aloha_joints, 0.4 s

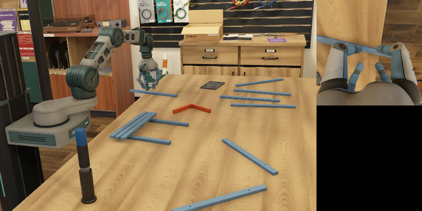R joints -51 -24 48 60 -1 66 -60, 300 638 817, 2 9 -100, -72 69 5, 60, tips 0 -39 157, 39 0 157, 0 39 157, -39 0 157. Torso joints 474. Base. Camera 1007 -1332 1400, -30 90 -32, 95 30 -5
[-0.889, -0.413, 0.842, 1.052, -0.025, 1.151, -1.055, 0.37, 0.000, -0.039, 0.157, 0.039, 0.000, 0.157, 0.000, 0.039, 0.157, -0.039, 0.000, 0.157, 0.474, 0.000, 0.000, 0.000]

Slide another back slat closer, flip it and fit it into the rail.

[-0.868, -0.396, 0.925, 0.903, -0.015, 1.261, -1.660, 0.37, 0.000, -0.040, 0.157, 0.039, 0.000, 0.157, 0.000, 0.039, 0.158, -0.039, 0.000, 0.157, 0.474, 0.000, 0.000, 0.000]
